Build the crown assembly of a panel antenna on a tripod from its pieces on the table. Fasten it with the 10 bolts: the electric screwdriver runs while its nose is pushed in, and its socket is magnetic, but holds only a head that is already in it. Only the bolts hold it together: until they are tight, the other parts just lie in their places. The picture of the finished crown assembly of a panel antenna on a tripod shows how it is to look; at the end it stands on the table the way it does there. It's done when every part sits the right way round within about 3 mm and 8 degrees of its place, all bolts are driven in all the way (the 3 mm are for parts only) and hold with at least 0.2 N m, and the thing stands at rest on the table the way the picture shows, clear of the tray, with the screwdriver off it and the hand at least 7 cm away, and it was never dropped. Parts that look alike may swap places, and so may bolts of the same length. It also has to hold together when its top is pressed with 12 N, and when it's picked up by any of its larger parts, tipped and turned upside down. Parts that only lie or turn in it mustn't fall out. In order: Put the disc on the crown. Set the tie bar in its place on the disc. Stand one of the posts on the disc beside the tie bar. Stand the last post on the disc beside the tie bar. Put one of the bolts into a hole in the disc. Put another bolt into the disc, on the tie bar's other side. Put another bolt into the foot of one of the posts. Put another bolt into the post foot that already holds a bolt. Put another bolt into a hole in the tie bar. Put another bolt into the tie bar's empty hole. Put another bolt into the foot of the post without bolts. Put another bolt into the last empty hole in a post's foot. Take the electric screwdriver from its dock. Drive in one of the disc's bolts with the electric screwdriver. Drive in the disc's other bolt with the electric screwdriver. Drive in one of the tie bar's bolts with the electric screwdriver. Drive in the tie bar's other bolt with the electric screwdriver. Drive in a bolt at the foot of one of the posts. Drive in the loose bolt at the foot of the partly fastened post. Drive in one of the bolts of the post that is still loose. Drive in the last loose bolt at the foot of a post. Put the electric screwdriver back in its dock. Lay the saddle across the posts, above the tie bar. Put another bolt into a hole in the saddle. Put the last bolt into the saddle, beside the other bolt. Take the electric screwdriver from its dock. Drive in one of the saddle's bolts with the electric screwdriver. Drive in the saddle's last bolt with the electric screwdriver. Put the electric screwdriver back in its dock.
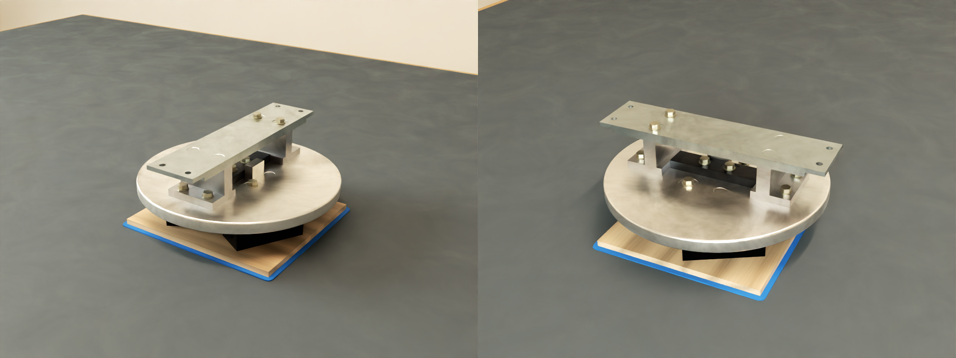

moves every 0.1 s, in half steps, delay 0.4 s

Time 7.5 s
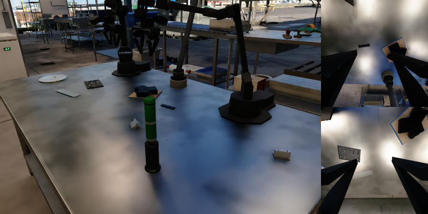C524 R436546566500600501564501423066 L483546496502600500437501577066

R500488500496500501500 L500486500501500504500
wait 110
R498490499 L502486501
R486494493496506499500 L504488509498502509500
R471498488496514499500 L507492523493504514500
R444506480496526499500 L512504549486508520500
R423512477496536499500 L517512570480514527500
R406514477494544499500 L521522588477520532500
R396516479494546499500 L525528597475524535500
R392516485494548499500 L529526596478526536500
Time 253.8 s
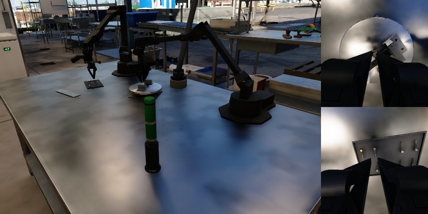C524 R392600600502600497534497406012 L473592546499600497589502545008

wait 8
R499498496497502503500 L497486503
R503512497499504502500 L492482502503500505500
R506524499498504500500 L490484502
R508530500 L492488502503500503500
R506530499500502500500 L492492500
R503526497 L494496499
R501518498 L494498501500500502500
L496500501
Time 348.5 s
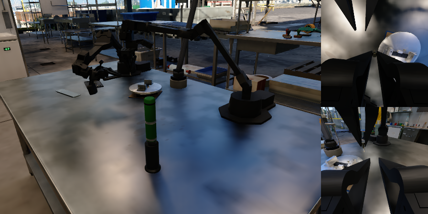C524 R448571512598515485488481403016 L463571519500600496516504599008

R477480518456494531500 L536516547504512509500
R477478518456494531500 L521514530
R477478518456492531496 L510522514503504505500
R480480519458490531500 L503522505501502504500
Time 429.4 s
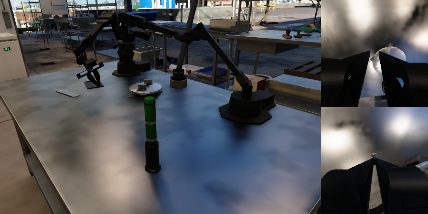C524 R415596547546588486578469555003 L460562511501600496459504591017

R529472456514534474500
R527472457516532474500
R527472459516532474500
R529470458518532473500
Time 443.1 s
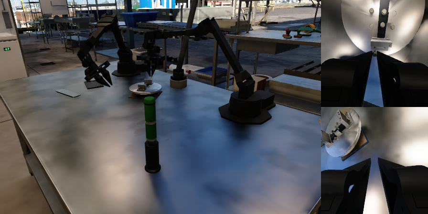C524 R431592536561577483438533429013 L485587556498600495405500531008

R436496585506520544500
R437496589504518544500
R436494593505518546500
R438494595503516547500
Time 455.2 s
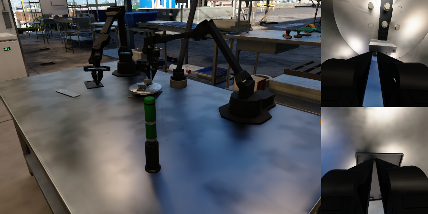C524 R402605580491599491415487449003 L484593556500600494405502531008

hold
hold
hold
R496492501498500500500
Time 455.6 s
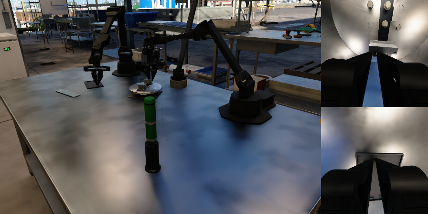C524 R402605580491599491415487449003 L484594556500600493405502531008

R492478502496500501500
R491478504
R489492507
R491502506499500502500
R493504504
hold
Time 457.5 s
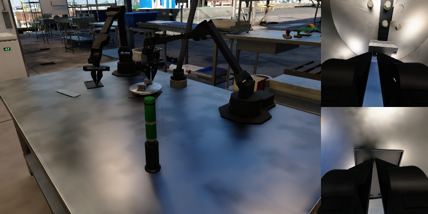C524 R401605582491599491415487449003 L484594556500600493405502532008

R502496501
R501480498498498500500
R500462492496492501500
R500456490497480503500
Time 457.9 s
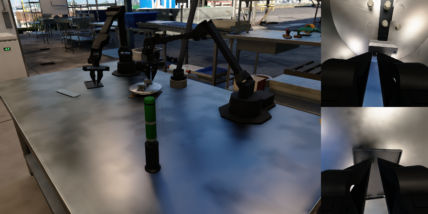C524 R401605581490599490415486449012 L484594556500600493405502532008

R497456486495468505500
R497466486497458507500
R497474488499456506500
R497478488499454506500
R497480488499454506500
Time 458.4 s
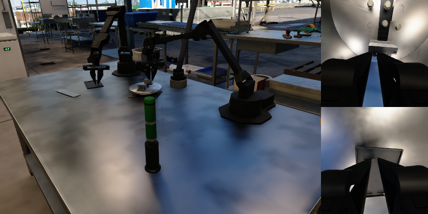C524 R401604582491599491417488445012 L484594556500600493405502532008

R497480488497454507500
R497480488497454507500
R498480490497454507500
R498480490499454506500
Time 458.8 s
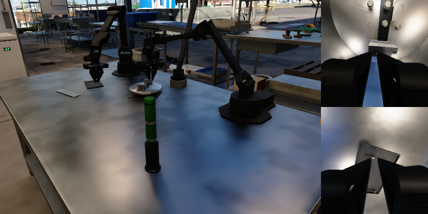C524 R401602582492599491434488426012 L484594556500600493405502532008

R498480490499454506500
R498482490499454504500
R497482488497454505500
R497482488497454505500
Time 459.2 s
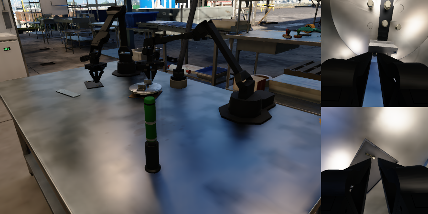C524 R402602582492599491457488410012 L484594556500600493405502532008

R496482491497456507500
R496482491499456506500
R496482491499456506500
R496480491499454506500
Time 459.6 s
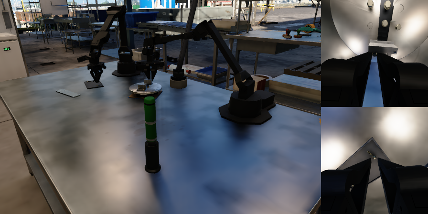C524 R402601582493599492484491402012 L484594556500600493405502532008

R496482491499454504500
R496482491499454504500
R496482491497454505500
R496482491497454505500
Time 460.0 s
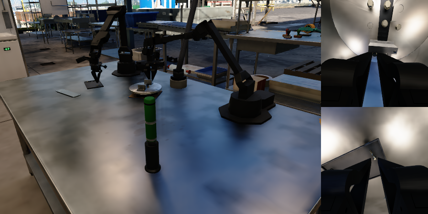C524 R402601582493599492511493401012 L484594556500600493405502532008

R496482491497454505500
R496482491497456505500
R496482491497456505500
R496482491497456505500
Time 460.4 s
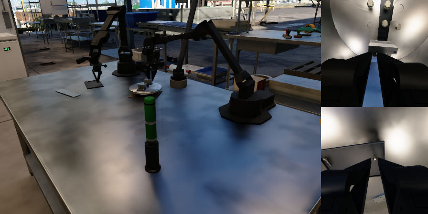C524 R403601582494600492538495408012 L484594556500600493405502532008

R496482491497454507500
R494484491499454504500
R496488493499454504500
R497494495501454504500
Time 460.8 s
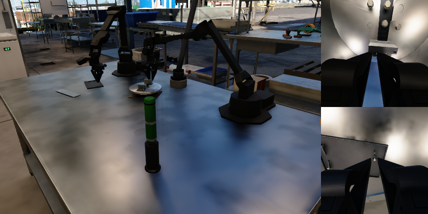C524 R403601583495600493562497421012 L484594556500600493405502532008

R497496495500456502500
R499496494502456501500
R499494494500456502500
R498492492500454502500
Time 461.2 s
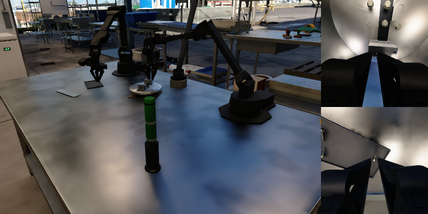C524 R403601583496600493581499442012 L484594556500600493405502532008

R498490492499454502500
R496490493499454502500
R496490493499456502500
R496490493499456502500
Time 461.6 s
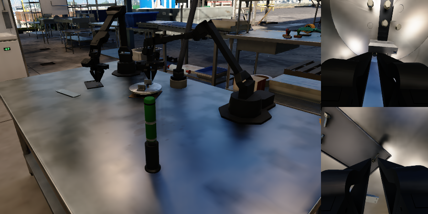C524 R403601583497600494594501465012 L484594556500600493405502532008

R496490493499456504500
R498490492499454504500
R498490492499454502500
R498490492499452502500
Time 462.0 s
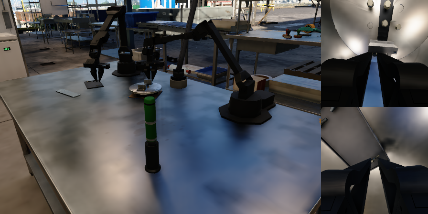C524 R404601583498600495600502493012 L484594556500600493405502532008

R498490492499454502500
R498490492499454502500
R498490492499454502500
R498490490499454502500
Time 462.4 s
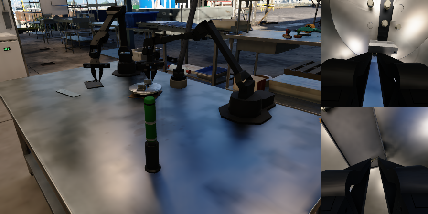C524 R404601584498600495598503520012 L484594556500600493405502532008

R498490490499454502500
R498490490499454502500
R498490492498454500500
R498490492498454500500
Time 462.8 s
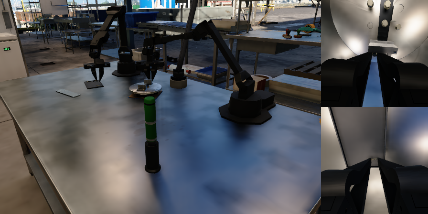C524 R404601584499600496589503546012 L484594556500600493405502532008

R498492492498454500500
R498492492497456503500
R498492492497456503500
R498490492497456503500
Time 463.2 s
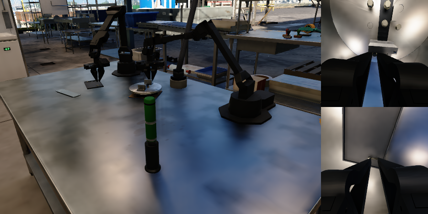C524 R405601584500600496572503569012 L484594556500600493405502532008

R499490494498454500500
R499490494498454500500
R499490494498454500500
R498490492497454503500
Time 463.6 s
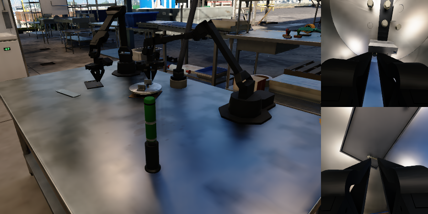C524 R405601584500600496551503586012 L484594556500600493405502532008

R498490492497454503500
R498490492496454501500
R498490492496454501500
R498490492496454501500
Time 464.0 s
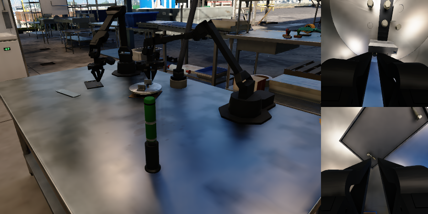C524 R405601584501600497525502597012 L484594556500600493405502532008

R496490493496456501500
R496490493496456501500
R496490493496456501500
R496490493496456501500
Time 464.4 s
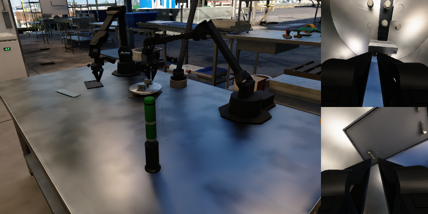C524 R406601584502600497497503600012 L484594556500600493405502532008

R496490493496458501500
R496490493496462501500
R496490493496476501500
hold
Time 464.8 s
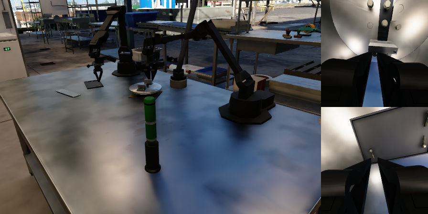C524 R406601584503600497471503596012 L484594556500600493405502532008

hold
hold
hold
hold
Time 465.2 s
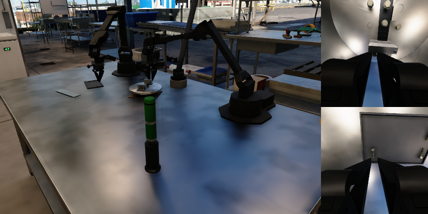C524 R406601584504600498450504586012 L484594556500600493405502532008

hold
hold
hold
hold
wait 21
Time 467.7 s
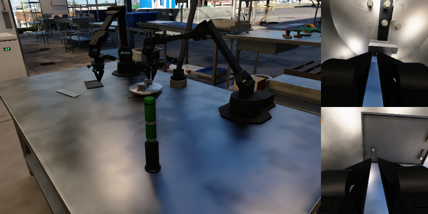C524 R406600584504600498449504586012 L484594556500600493405502532008

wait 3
R496492493
R494502493499500502500
R492516494
R492526494499502502500
R495528495
R496526499
R498522499
R498516499
hold
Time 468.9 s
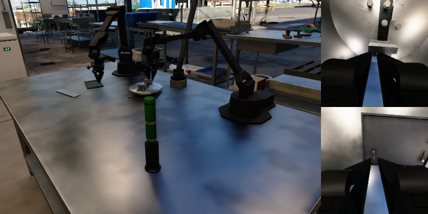C524 R405603584503600498449504586012 L484594556500600493405502532008

R498502499
hold
hold
R498500499500500500488
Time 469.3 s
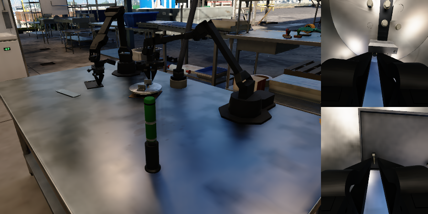C524 R405607584503600498449504586012 L484594556500600493405502532008

hold
hold
hold
hold
hold
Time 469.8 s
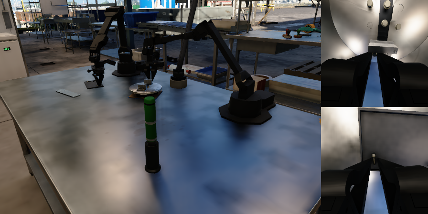C524 R405607584503600498449504586007 L484594556500600493405502532008

hold
hold
hold
hold
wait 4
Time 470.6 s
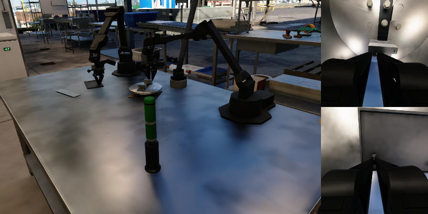C524 R405607584503600498449504586003 L484594556500600493405502532008

hold
hold
hold
hold
hold
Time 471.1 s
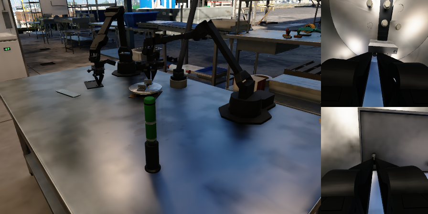C524 R405607584503600498449504586003 L484594556500600493405502532008

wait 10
L496488501503500503514
L496488501503500503505
hold
hold
R498494499 L496478501
R496474493497500503500 L495454503503500505500
R495454489494502501500 L492428502506500507500
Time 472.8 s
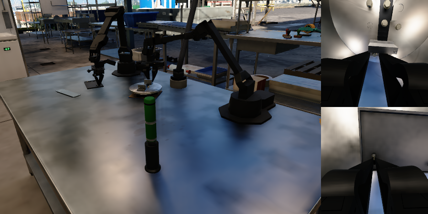C524 R405607584503600498449504586003 L484594556500600493405502532021

R498442476492514500500 L484406494506506509500
R502440465491526496500 L473400480508514508504
R509458459496536491500 L455410457507524504500
R513474458499540486500 L442428438505532503500
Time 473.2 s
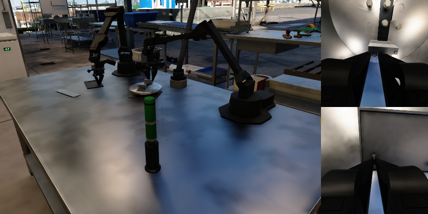C524 R405607584503600498449503586003 L484595556500600493405503532013

R515486457499542486500 L435432425504536501500
R517490457501544485500 L436434421504538501500
R516488455501544485500 L442434421504540501500
R516486455501544485500 L446438420504540501500
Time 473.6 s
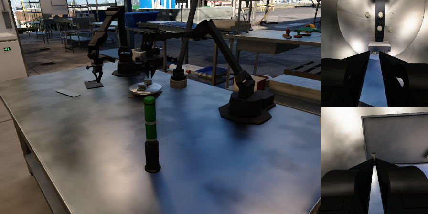C524 R406601581506600497460505592003 L482587554501600493408503539017

R516486455501544485500 L450440419504540501500
R516486455500544484500 L453440416504540501500
R518484455502542483500 L457440414504542501500
R518484455502542483500 L463442414503540503500
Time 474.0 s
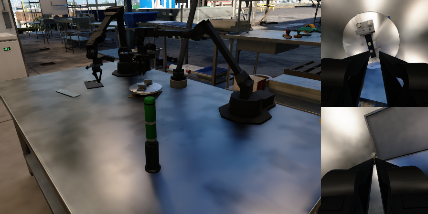C524 R409600576513599496485506599003 L473579541501600494420504559017

R518484455504542483500 L468444415503538503500
R519484452504542483500 L473444422503534503500
R518482453506542482500 L479446437503528503500
R519482452506542482500 L485458454503520503500
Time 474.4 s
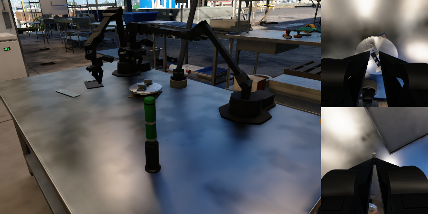C524 R411599570521598494512503599003 L466572527501600495437504578017

R520482454506540482500 L492472475
R520482454506540482500
R522480454508540482500
R522480454509540479500
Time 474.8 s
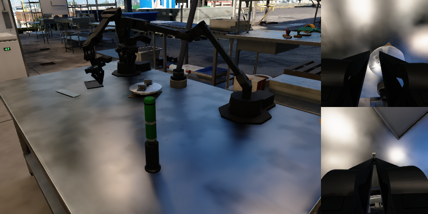C524 R414598564529596493536496593003 L461566514501600496455504589017

R522478454509540479500
R522478454509538479500
R522478454511538479500
R524478453511538479500
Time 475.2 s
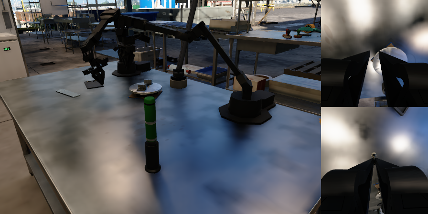C524 R417597558536593490557486581003 L460565511501600496459504591017

R524478453511538479500
R522476454513536478500
R522474454513536478500
R524474455515536476500
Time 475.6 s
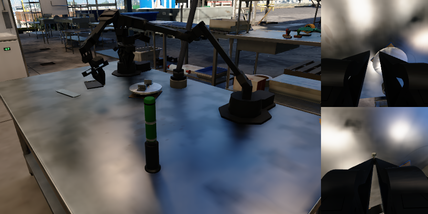C524 R421595552544589488572472564003 L460565511501600496459504591017

R524474455515534476500
R524474455515534476500
R522472456517534475500
R522470456517532475500
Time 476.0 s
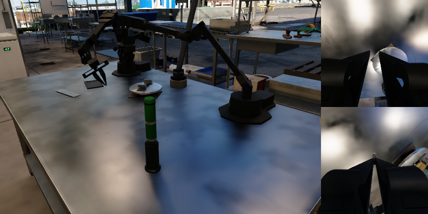C524 R424594546552584486580458543003 L460565511501600496459504591017

R525470457519532475500
R525470457519530475500
R525470459521530475500
R525468459521528475500
